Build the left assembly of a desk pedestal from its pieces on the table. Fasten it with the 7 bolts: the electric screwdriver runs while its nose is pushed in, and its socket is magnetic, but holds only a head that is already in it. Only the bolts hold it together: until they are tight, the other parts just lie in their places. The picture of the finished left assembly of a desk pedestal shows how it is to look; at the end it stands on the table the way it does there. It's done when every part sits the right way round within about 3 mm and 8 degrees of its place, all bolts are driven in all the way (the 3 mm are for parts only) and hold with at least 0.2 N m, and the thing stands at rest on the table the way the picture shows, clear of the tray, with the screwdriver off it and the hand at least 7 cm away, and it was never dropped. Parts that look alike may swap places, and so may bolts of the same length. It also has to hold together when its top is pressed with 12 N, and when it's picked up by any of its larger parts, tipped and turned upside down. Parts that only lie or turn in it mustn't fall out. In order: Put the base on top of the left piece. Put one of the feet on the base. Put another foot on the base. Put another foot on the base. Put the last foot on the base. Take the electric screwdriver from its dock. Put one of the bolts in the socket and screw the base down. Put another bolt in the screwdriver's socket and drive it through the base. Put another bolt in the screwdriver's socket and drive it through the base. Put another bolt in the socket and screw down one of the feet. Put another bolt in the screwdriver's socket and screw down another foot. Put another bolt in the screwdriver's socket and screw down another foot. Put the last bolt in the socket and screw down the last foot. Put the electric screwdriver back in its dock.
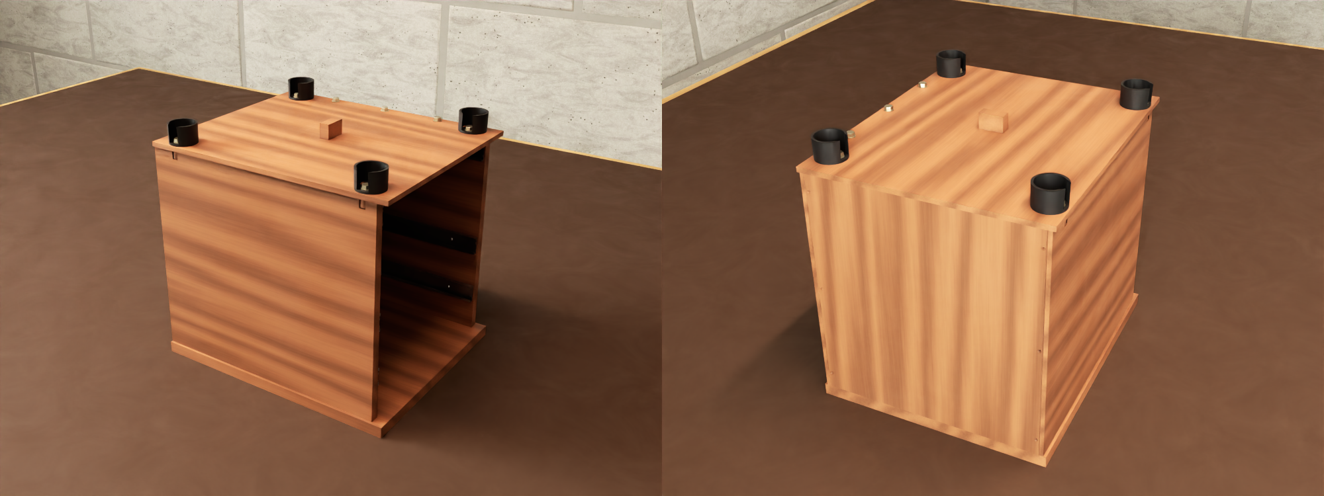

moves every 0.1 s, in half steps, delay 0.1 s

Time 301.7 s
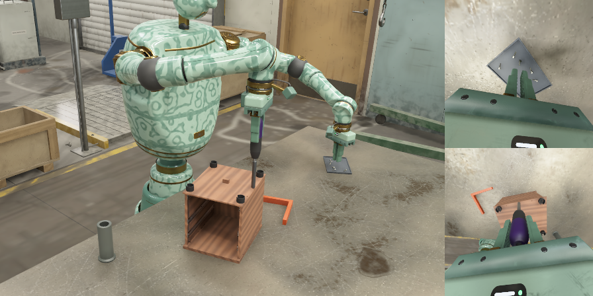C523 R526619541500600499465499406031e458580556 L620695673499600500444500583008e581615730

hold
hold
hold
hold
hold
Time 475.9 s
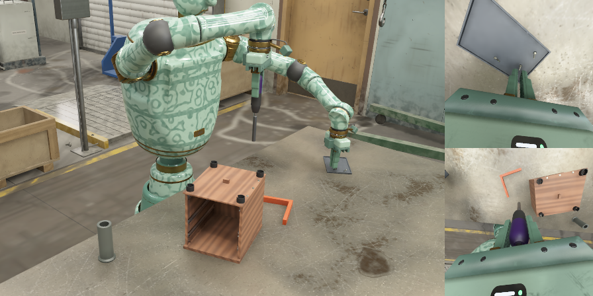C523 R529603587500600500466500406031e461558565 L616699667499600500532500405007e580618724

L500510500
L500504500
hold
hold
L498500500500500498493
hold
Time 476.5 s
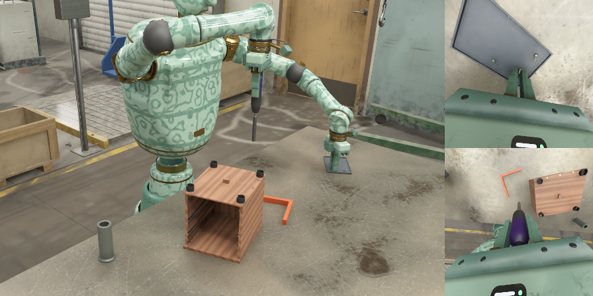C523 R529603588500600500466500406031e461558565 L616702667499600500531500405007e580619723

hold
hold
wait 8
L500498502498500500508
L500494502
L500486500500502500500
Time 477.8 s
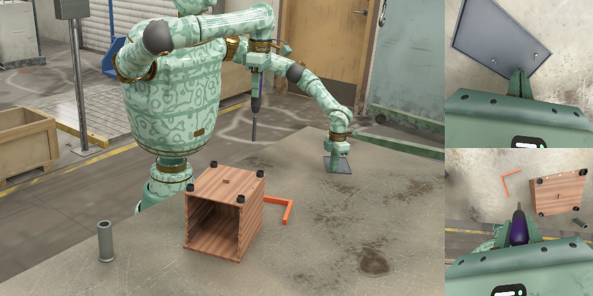C523 R529603587500600500466500406031e461558565 L616702667500600500531500405002e580619724

L495474495498506502500
L488466488495510505508
L473462477489522508500
L461460465482536510500
L446462453474548513500
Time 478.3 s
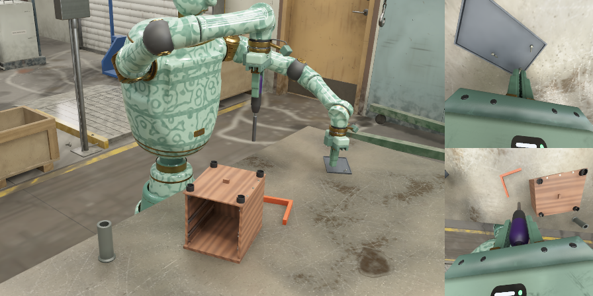C523 R529603588500600500466500406031e461558565 L613696664496600496523497403003e580616726

L437462447468554514500
L432462444464558513500
L429462440461558510500
L429464438458558506500
L433466440456556504500
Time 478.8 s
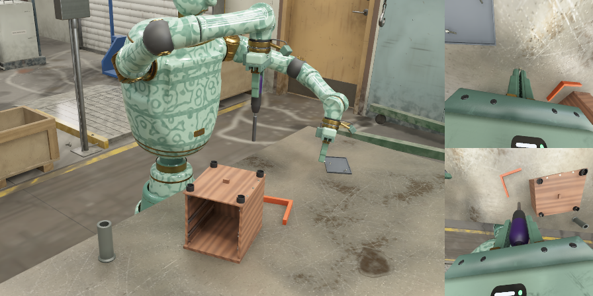C523 R529603588500600500466500406031e461558565 L597685650479594474476469408003e580616729

L434464442454554503500
L432462442451552499500
L430462442448550496500
L430464442446548494500
L432462442443544491500
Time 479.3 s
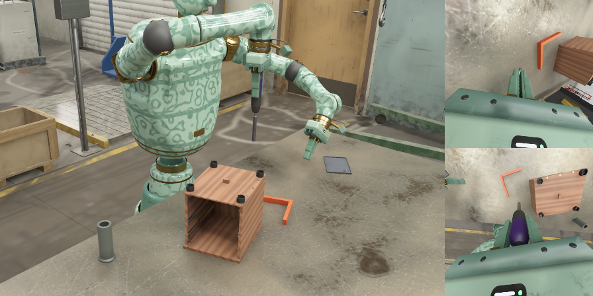C523 R529603588500600500466500406031e461558565 L580676635461578452440438449003e579620729

L434462442443540489500
L434460442442538487500
L436460443442534485500
L434458444438532484500
L434458445437528482500
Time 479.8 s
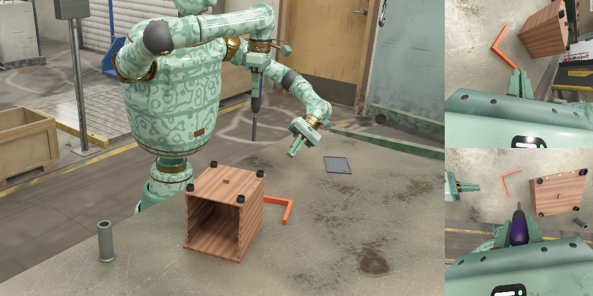C523 R529603587500600500466500406031e461558565 L562666619447554435424436510003e575629726

L436458445437524480500
L438460445435520480500
L438460445435516480500
L441460446439512479500
L443464448448508482500
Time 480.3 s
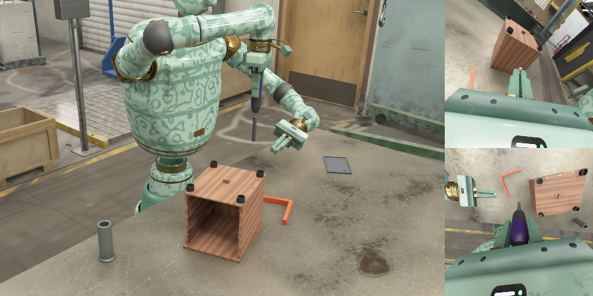C523 R529603587500600500466500406031e461558565 L545655604438522424422471555003e567642717

L446472451460506485500
L455484458476502490500
L467494468487500494500
L477498478
L487498486
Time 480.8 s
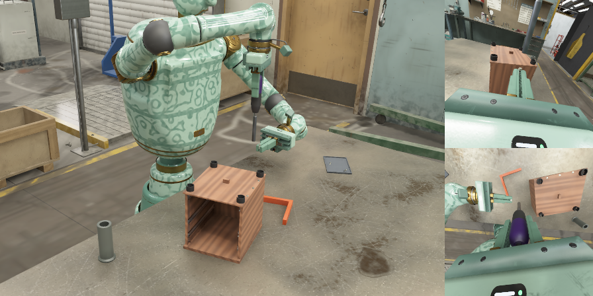C523 R529603587500600500466500406031e461558565 L533649592437505423423499563003e558649706

hold
L498500500
hold
hold
L498498500
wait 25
R500498502
R503500504
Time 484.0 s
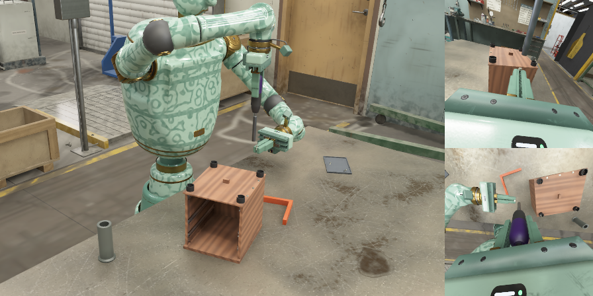C523 R529603587500600500466500406031e461558565 L531649590437505423423500563003e558649705

R505504507
R508508511
R511510512
R511512512
R508512511
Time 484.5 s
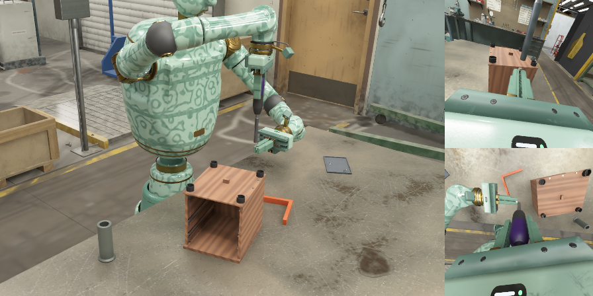C523 R531605589500600500466500406031e463559566 L531649590437505423423500563003e558649705

R503512507
R501512504
R498510502
R498510500
R498510502
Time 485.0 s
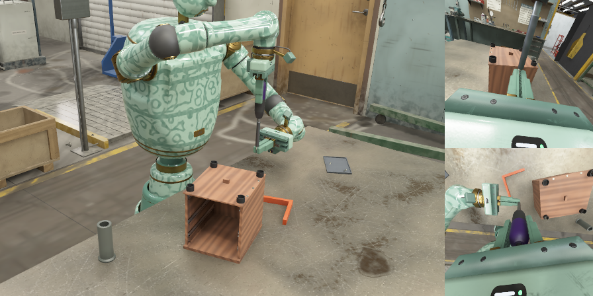C523 R532608591500600500465500406031e465561566 L531649590437506423423500563003e558649705

R498508500
R498508500
hold
R500506500
L500494500498502500508
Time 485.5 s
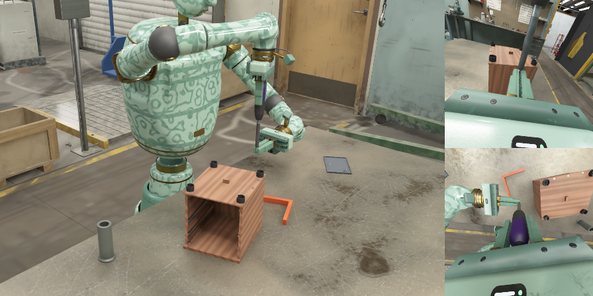C523 R532610591500600500466500406031e465562565 L531649590437506423423500563003e558649705

hold
hold
R498500500
R498496500
L498496502
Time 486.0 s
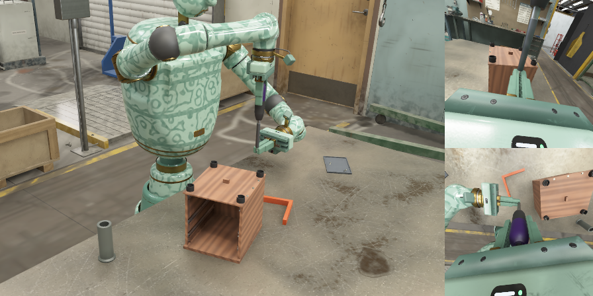C523 R532610590500600500466500406031e465562565 L531649590436506423423500564003e558649704

R498498502
hold
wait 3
R500500500
hold
hold
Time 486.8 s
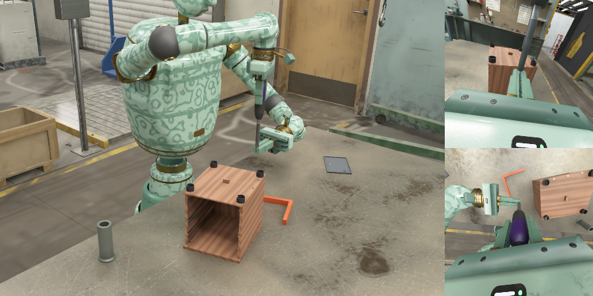C523 R532609591500600500466500406031e465562566 L531649590436505423423500564002e558649704

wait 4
L500498500500500500515
L500498500500500500507
hold
hold
hold
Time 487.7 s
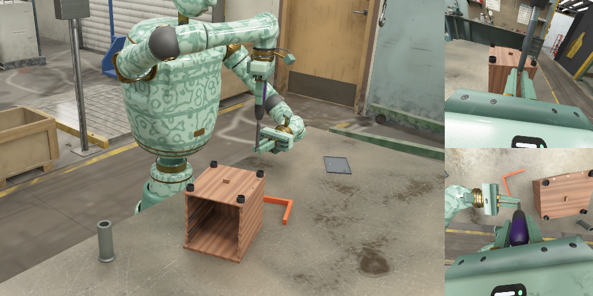C523 R532609590500600500465500406031e465562566 L531649590436506423423500564011e558649704

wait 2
R498494500 L501498504
R498490500 L504498509
R493482495 L512500518502498502500
R486476489 L519502525507498505500
R470478473 L529506535518498509500
R455484456 L537512544532496516500
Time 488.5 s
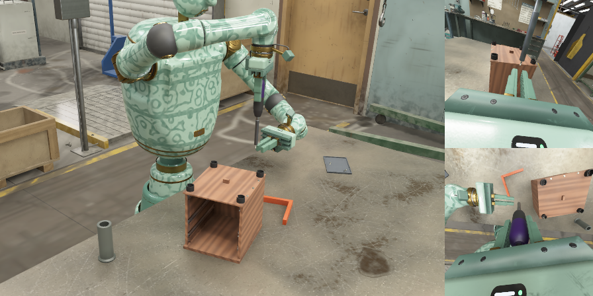C523 R530606589500600500466500406031e463560565 L535649594437507423422495563009e559649708

R439496438 L542520547545494522500
R431504428 L544526550554492526500
R424508425 L547530552558488527500
R422508425 L549530552560484527500
R424506423 L551528553558480527500
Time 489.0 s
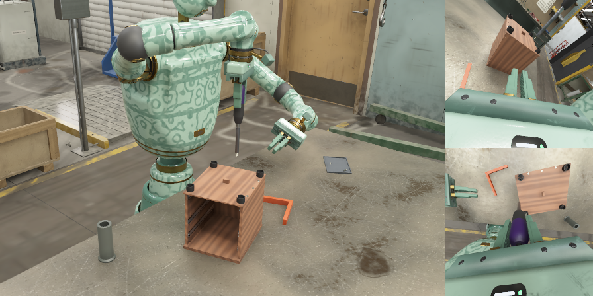C523 R513607571501600500466500406031e445561558 L547656607439528425424453545009e568640719

R426508421 L552528557558478525500
R423510419 L552528557558474525500
R420510422 L552530557558472523500
R425506429 L549530556558470523500
R434506435 L551530555555466522500
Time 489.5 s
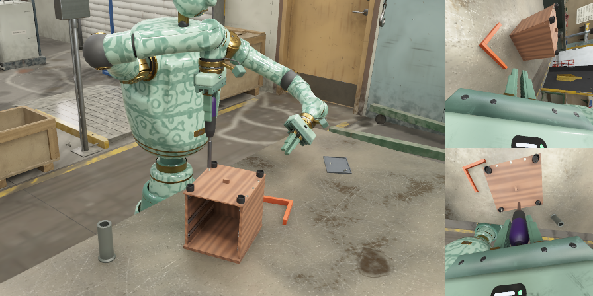C523 R493610550500600500465500406031e424566554 L560664621446552433434425495009e575629728

R452504450 L553530553555464520500
R469502467 L553530553552462518500
R484498483 L553530553550458517500
L551530555550456515500
L551526555549454513500
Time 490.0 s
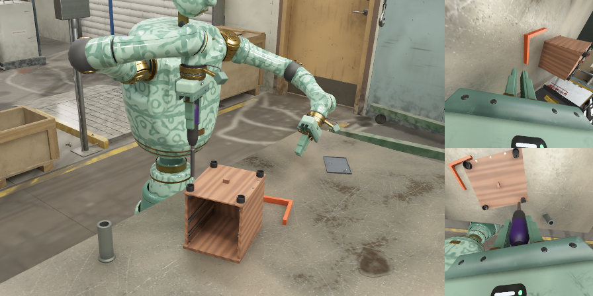C523 R484611540500600500465500406031e414569554 L574672635456572446460431440009e578621734

L552526557547452511500
L552526557544450508500
L552526557542448506500
L552526557542446504500
L552526557539444503500
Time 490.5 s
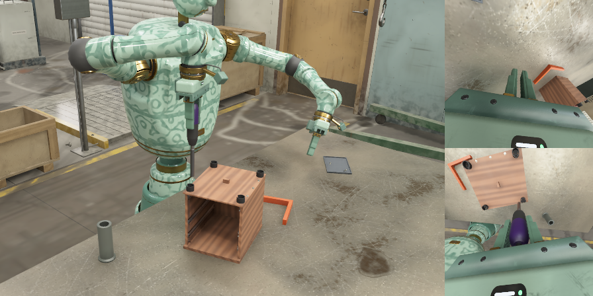C523 R484611541500600500465500406031e414569554 L588680651470588462502461408009e579615737

L554524557539442501500
L551522555536442499500
L551522555534442495500
L552524557531442492500
L552524557529442490500
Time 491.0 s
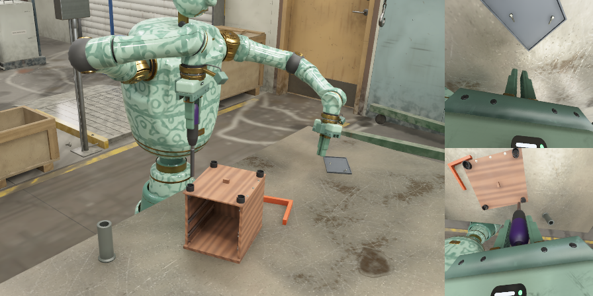C523 R484611541500600500465500406031e414569554 L602686666486597482552492415009e579613738

L549524554526442489500
L541524545522450490500
L531524535517460491500
L521520522509476494500
L511516514506488497500
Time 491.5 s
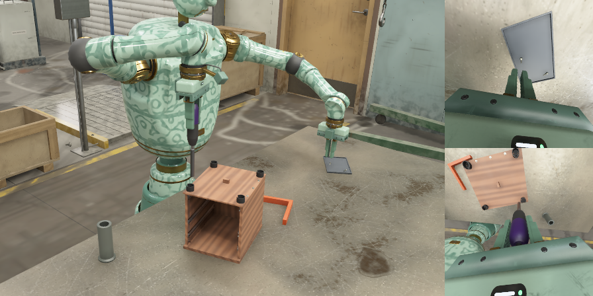C523 R484611541500600500465500406031e414569554 L613693677498600498584500445009e579613738

L503508506
R498498500 L500502502
L500500500500500498500
hold
hold
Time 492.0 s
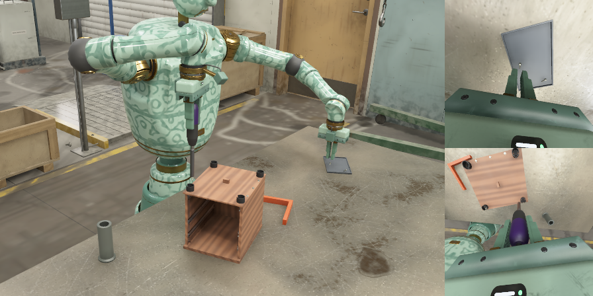C523 R484611540500600500465500406031e414569554 L614695679499600499585500448009e579614737

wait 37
R497498496
R497498493
R494500489
R494500489
R494500491
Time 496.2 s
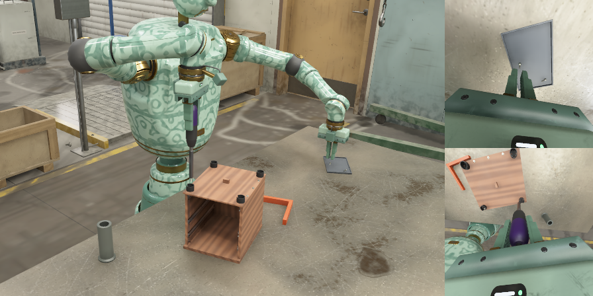C523 R483611539500600500465500406031e414569554 L614695679500600499585500448009e579614737

R494498491
R494500491
R497502494
R500506498
R500506500
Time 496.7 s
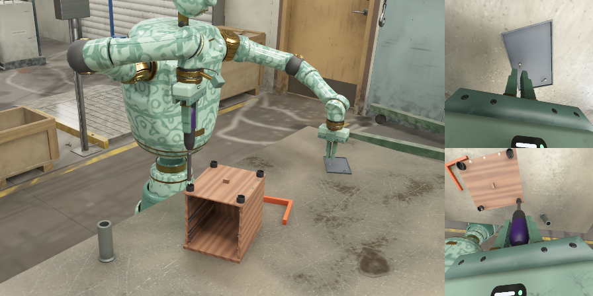C523 R482612536500600500465500406031e413570554 L614695679500600499585500448009e579614737

R498506502
R498506502
R500506502
R500506500
R498506502
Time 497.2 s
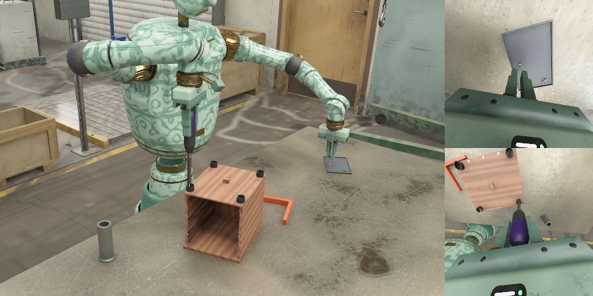C523 R482614536500600500465500406031e413571554 L614695679500600499585500448009e579614737

R496504503
R494502503
hold
R498498502
hold
R498498500
R498498500
